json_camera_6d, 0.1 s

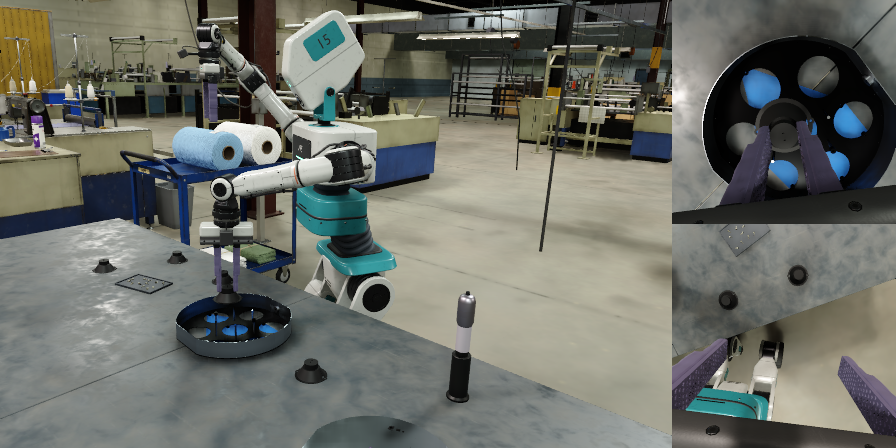R -413 -355 1787, -3 96 26, -34 -26 90, 128. L -279 159 1395, -4 96 26, 99 0 17, 30. Base. Camera 1409, 3 -96 -27
{"right": {"position": [-0.413, -0.355, 1.787], "rotation": [-0.940, 0.061, -0.336, -0.340, -0.260, 0.904], "gripper": 0.128}, "left": {"position": [-0.279, 0.159, 1.395], "rotation": [-0.161, -0.264, 0.951, 0.986, -0.004, 0.166], "gripper": 0.030}, "base": [0.000, 0.000, 0.000]}

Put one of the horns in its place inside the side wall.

{"right": {"position": [-0.413, -0.355, 1.787], "rotation": [-0.940, 0.061, -0.336, -0.340, -0.260, 0.904], "gripper": 0.128}, "left": {"position": [-0.271, 0.163, 1.385], "rotation": [-0.364, -0.255, 0.896, 0.931, -0.060, 0.361], "gripper": 0.022}, "base": [0.000, 0.000, 0.000]}
